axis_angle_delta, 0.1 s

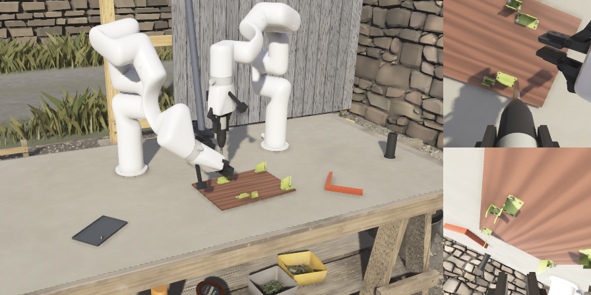R 429 -96 107, -5 79 -61, -85 -35 -39, 16. L 341 -72 239, 1 0 -100, 42 -91 0, 34. Camera 1772 -748 765, -84 40 -36, 43 91 1

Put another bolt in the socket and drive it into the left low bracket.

right position: 0.0 0.1 -0.3; rotation: 0.00 -0.71 0.71 17.0
left position: -1.8 -0.2 -1.8; rotation: 0.00 0.00 1.00 4.5; gripper: 2.0
